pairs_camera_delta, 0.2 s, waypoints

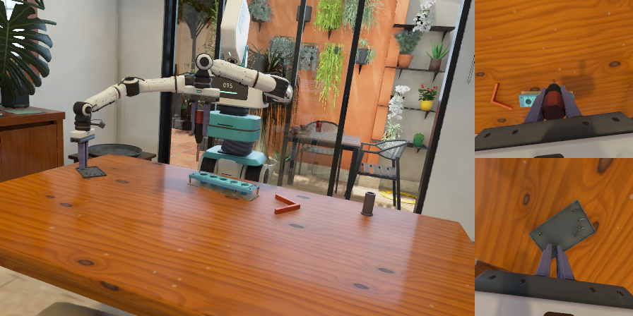R -703 34 1601, -9 97 24, -9 23 -97, 12. L -146 -104 1348, -9 97 25, -94 -16 30, 34. Base. Camera 500, 10 -97 -23

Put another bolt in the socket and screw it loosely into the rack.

R: position x=+1 y=+4 z=+1 rotation rx=+0.0 ry=+0.0 rz=+0.0 | L: position x=+0 y=-1 z=+0 grip=-34 | base forward=+0 left=+0 turn_left=+0.0
